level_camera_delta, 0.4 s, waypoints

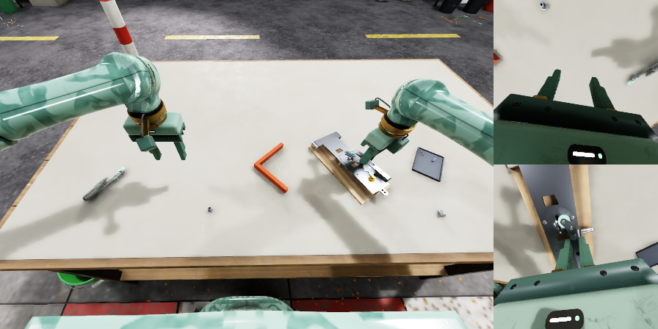R 358 464 352, 0 100 1, 85 0 53, 13. L -199 400 316, 0 100 -1, -100 0 1, 56. Base. Camera 525, 0 82 58, 100 0 0

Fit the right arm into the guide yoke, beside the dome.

R499494499500500500487 L500500500
